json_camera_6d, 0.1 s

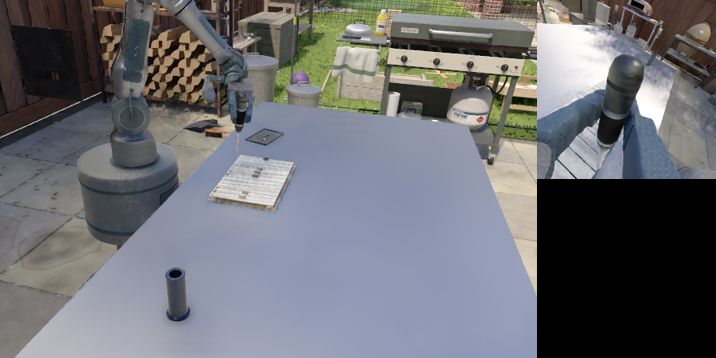R -101 -193 1401, 8 82 -57, -98 -3 -19, 26. Base. Camera 668, 4 -89 -45
{"arm": {"position": [-0.101, -0.193, 1.401], "rotation": [0.170, -0.577, -0.799, -0.982, -0.030, -0.187], "gripper": 0.026}, "base": [0.000, 0.000, 0.000]}

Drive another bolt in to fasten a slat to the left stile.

{"arm": {"position": [-0.118, -0.189, 1.389], "rotation": [0.080, -0.635, -0.768, -0.996, -0.076, -0.040], "gripper": 0.000}, "base": [0.000, 0.000, 0.000]}
